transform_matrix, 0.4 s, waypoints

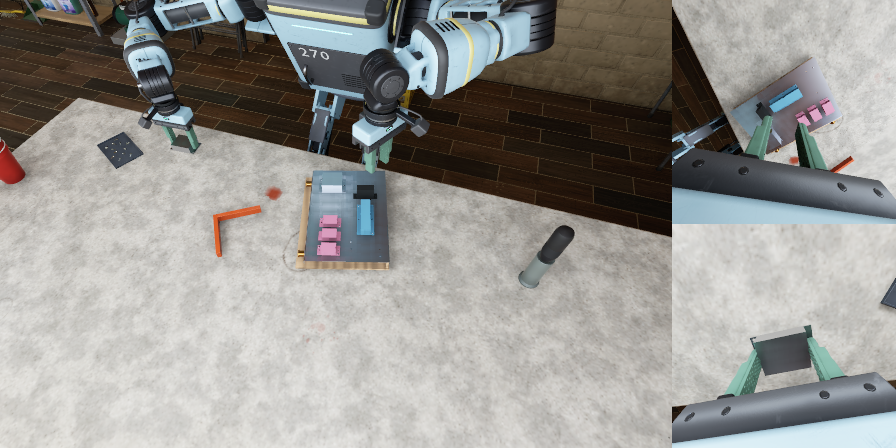R 426 -368 77, 0 0 -100, 6 -100 0, 62. L 501 255 257, 0 0 -100, 89 -46 0, 34. Base. Camera 1096 396 857, -55 -23 -81, -34 94 -3
right matrix: 0.998 0.059 0.002 0.426 0.059 -0.998 0.005 -0.368 0.002 -0.005 -1.000 0.077; gripper: 0.062
left matrix: 0.460 0.888 0.003 0.501 0.888 -0.460 0.000 0.255 0.001 0.003 -1.000 0.257; gripper: 0.034
base: 0.000 0.000 0.000

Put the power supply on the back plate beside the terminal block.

right matrix: 0.998 0.059 0.002 0.426 0.059 -0.998 0.003 -0.367 0.002 -0.003 -1.000 0.078; gripper: 0.052
left matrix: 0.460 0.888 0.003 0.501 0.888 -0.460 -0.002 0.256 0.000 0.004 -1.000 0.257; gripper: 0.033
base: 0.001 0.046 0.000
